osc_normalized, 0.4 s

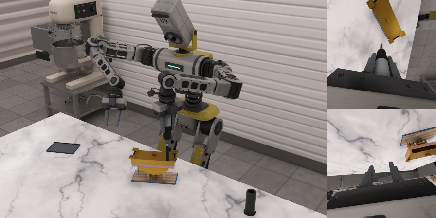R 471 -102 191, 58 34 -74, -50 87 0, 42. L 515 273 296, 0 -1 -100, -97 26 -1, 31. Base. Camera 1643 1178 1031, -71 -58 -41, -63 78 -2

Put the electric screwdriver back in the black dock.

[-0.142, -0.429, -0.070, 0.000, 0.000, 0.000, 0.24, -0.118, 0.528, -0.037, 0.000, 0.000, 0.000, 0.62, 0.000, 0.000, 0.000]
